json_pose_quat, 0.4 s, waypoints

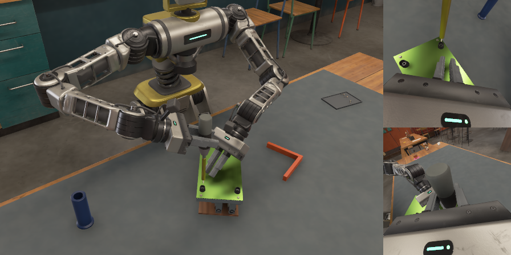R 484 -249 254, 42 84 -34, 90 -45 0, 33. L 450 -215 95, 7 -75 -66, -100 -9 0, 13. Base. Camera 998 -710 785, -64 50 -59, 61 79 1
{"right": {"position": [0.484, -0.249, 0.254], "rotation": [0.303, -0.695, -0.431, -0.489], "gripper": 0.033}, "left": {"position": [0.450, -0.215, 0.095], "rotation": [0.276, 0.674, -0.614, 0.305], "gripper": 0.013}, "base": [0.000, 0.000, 0.000]}

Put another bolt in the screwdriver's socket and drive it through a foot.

{"right": {"position": [0.484, -0.252, 0.241], "rotation": [0.304, -0.695, -0.431, -0.489], "gripper": 0.023}, "left": {"position": [0.449, -0.214, 0.091], "rotation": [0.275, 0.676, -0.615, 0.299], "gripper": 0.023}}
